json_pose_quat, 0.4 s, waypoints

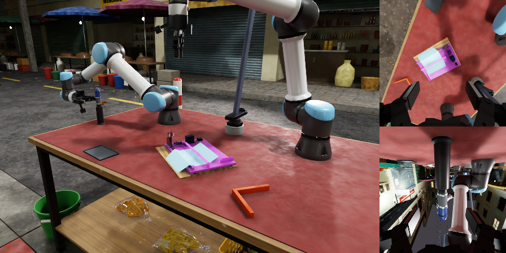R 338 -821 135, 1 100 0, -100 1 0, 85. L 398 -79 429, 1 -1 -100, -87 -50 -1, 85. Camera 1262 600 482, -77 -55 -31, -58 81 0
{"right": {"position": [0.338, -0.821, 0.135], "rotation": [0.502, -0.497, 0.502, 0.498], "gripper": 0.085}, "left": {"position": [0.398, -0.079, 0.429], "rotation": [0.000, -0.866, 0.500, -0.007], "gripper": 0.085}}

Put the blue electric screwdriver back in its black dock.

{"done": true}
